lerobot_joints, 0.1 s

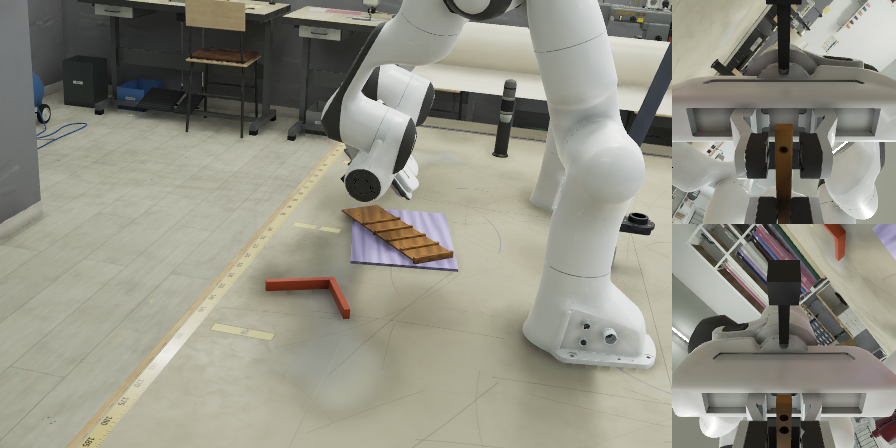R joints 3 23 14 137 104 79 -30, 475 -31 177, 0 100 0, -68 0 -74, 17. L joints -9 23 33 138 107 71 -31, 456 -9 195, 0 -100 0, 68 0 74, 7. Camera 202 1715 701, 19 -91 -37, -97 -23 7
{"right_j1.pos": 3.4, "right_j2.pos": 23.3, "right_j3.pos": 14.2, "right_j4.pos": 137.5, "right_j5.pos": 104.0, "right_j6.pos": 79.3, "right_j7.pos": -29.7, "right_grip.pos": 21, "left_j1.pos": -8.7, "left_j2.pos": 23.2, "left_j3.pos": 32.7, "left_j4.pos": 138.4, "left_j5.pos": 106.5, "left_j6.pos": 71.2, "left_j7.pos": -30.8, "left_grip.pos": 8}

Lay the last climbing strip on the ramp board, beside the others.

{"right_j1.pos": 3.4, "right_j2.pos": 23.3, "right_j3.pos": 14.2, "right_j4.pos": 137.5, "right_j5.pos": 104.0, "right_j6.pos": 79.3, "right_j7.pos": -29.6, "right_grip.pos": 29, "left_j1.pos": -8.7, "left_j2.pos": 23.2, "left_j3.pos": 32.7, "left_j4.pos": 138.4, "left_j5.pos": 106.5, "left_j6.pos": 71.2, "left_j7.pos": -30.8, "left_grip.pos": 0}
